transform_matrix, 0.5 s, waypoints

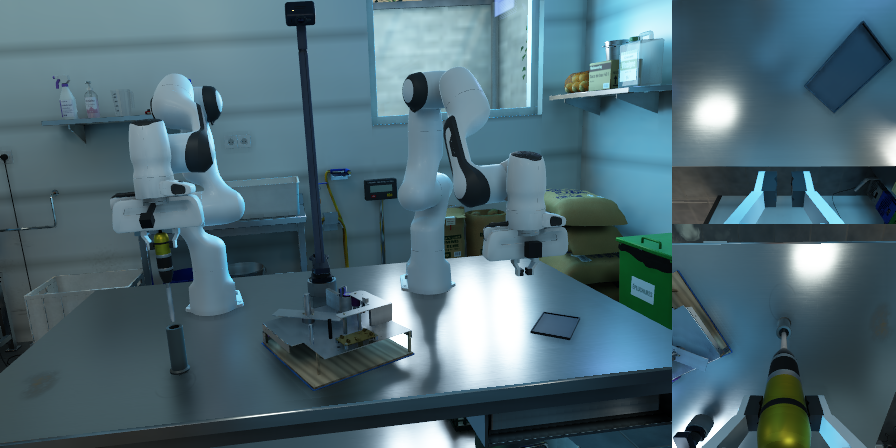R 472 -390 321, 7 1 -100, 0 -100 -1, 35. L 522 470 190, 0 0 -100, 0 100 0, 12. Camera 1630 -83 572, -98 9 -20, 10 99 -6
right matrix: 0.998 -0.004 0.068 0.472 -0.005 -1.000 0.009 -0.390 0.068 -0.009 -0.998 0.321; gripper: 0.035
left matrix: -1.000 0.005 0.000 0.522 0.005 1.000 -0.002 0.470 0.000 -0.002 -1.000 0.190; gripper: 0.012

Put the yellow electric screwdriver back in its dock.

right matrix: 0.998 -0.004 0.064 0.468 -0.004 -1.000 0.011 -0.391 0.064 -0.012 -0.998 0.246; gripper: 0.024
